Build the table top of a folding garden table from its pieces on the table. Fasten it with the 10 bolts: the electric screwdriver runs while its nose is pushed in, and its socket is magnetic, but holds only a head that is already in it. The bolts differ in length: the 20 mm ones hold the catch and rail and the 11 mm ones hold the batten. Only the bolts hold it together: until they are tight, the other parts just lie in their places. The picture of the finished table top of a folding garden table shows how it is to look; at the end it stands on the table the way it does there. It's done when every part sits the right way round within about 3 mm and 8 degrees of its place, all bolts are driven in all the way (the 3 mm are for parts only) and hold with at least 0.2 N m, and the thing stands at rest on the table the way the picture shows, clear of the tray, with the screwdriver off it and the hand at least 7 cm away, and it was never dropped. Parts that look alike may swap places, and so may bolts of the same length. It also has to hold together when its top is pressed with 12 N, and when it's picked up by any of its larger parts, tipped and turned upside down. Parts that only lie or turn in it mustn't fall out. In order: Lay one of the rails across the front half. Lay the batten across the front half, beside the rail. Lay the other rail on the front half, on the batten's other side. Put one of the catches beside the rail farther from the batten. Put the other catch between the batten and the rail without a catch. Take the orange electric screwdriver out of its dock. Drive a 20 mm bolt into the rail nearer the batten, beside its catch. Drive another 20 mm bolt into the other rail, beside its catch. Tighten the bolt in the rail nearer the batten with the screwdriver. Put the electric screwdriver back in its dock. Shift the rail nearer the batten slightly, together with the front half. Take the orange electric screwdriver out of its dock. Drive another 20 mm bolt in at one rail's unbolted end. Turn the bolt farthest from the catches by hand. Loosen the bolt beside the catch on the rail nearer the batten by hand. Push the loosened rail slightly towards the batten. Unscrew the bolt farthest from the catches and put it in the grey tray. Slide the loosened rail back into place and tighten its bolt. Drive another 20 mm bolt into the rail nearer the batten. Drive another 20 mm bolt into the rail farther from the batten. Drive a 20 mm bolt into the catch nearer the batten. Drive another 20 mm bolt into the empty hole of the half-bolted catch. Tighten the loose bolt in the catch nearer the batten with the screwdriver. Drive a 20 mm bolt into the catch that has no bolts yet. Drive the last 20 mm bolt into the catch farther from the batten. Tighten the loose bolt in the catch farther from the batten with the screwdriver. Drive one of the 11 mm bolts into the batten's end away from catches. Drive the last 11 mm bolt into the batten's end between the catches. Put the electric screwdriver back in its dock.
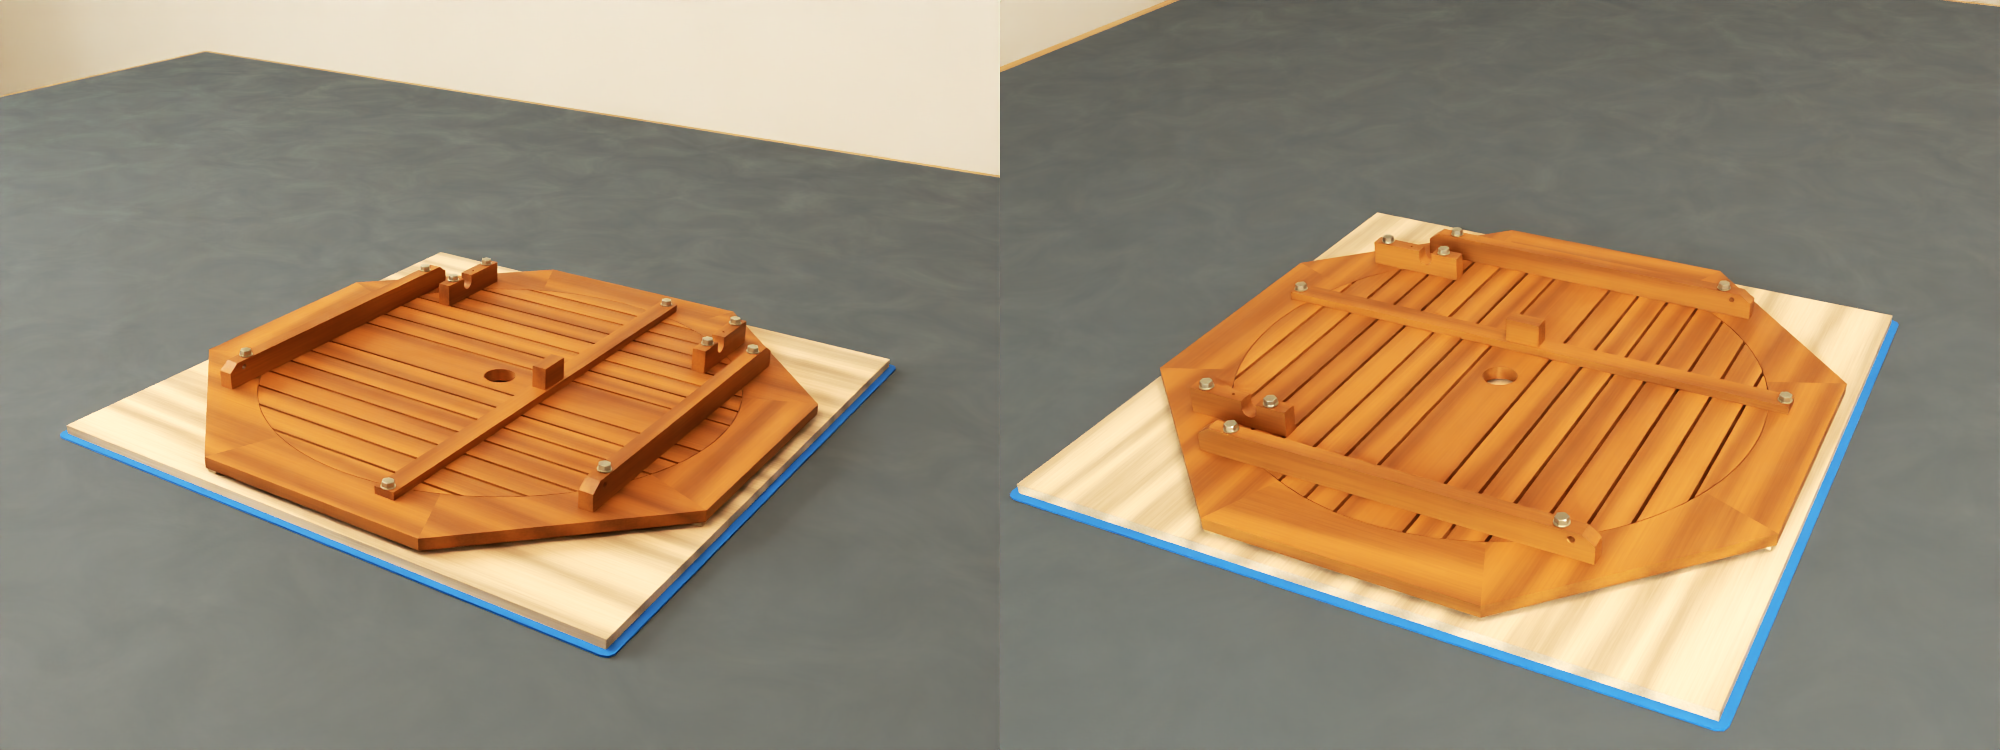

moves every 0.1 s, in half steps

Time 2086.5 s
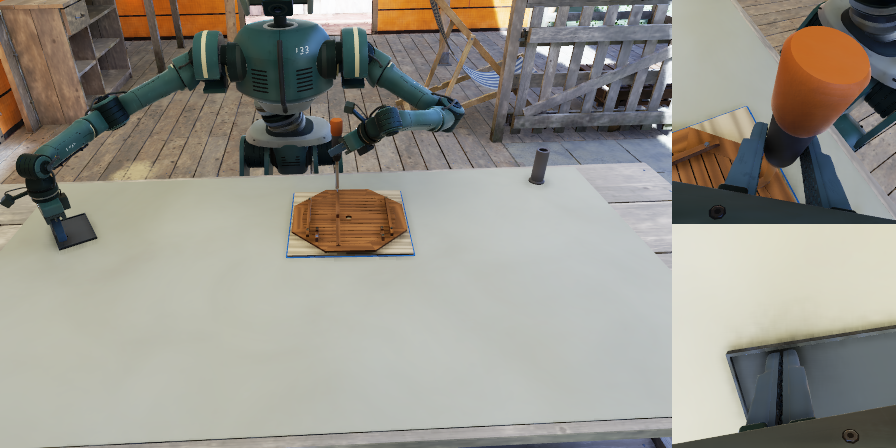C535 R314702530500600500439500579002e336641602 L497664583437561548561499579029e580650612

L500508500
L500508500
L500508500
L500508500
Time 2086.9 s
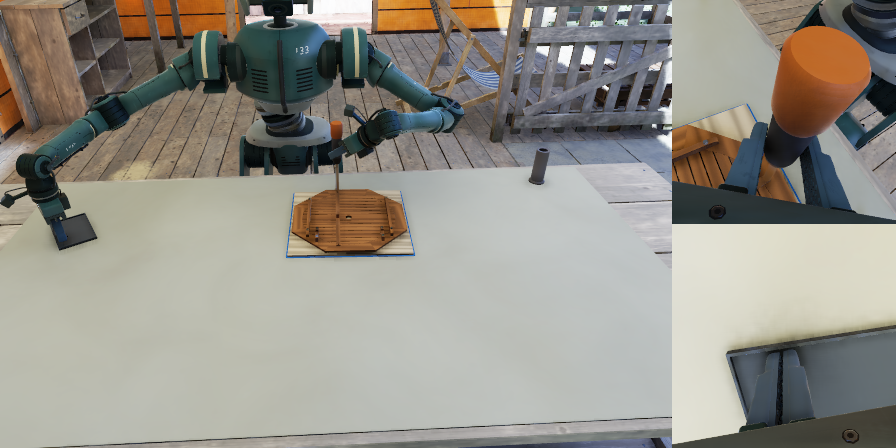C535 R314702530500600500439500579002e336641602 L497666583437561549561499579029e580650612

L500498500
hold
hold
hold
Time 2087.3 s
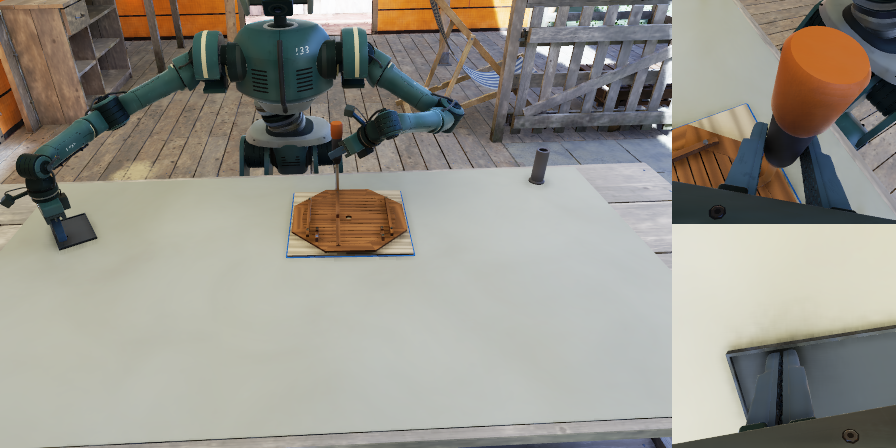C535 R314702530500600500439500579002e336641602 L497666583438561549561499579029e580650612

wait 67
L500500500
L500504500
L500506500
L500508500
L500508500
